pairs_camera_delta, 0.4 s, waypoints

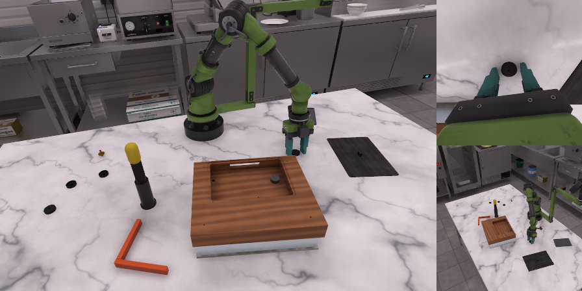R 285 20 941, 8 87 49, 97 -18 15, 46. Camera 592, -5 -81 -58

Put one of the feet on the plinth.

position x=+0 y=+2 z=+1 rotation rx=+0.5 ry=-0.1 rz=+0.3 grip=-5
